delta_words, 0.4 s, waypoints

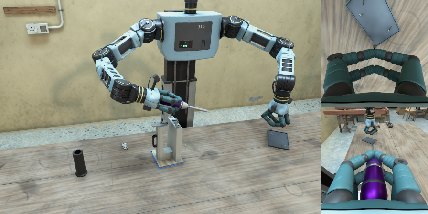R 63 424 842, 92 34 19, 20 0 -98, 0, tips 20 -6 129, 19 5 131, -19 10 129, -19 -11 130. L 529 606 971, 0 100 2, 55 1 -83, 0, tips 19 5 108, 19 -5 108, -19 -5 108, -19 5 108. Base. Camera 709, 0 46 89, 100 0 0

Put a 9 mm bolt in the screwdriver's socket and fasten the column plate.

R right 3 down 17 away 1 tipaway 4 tipright 17t499508497i500485492m500488495r500514494 L left 24 up 22 near 8 cw 19 open 1t500493494i500511491m500511491r500489491 B500500500
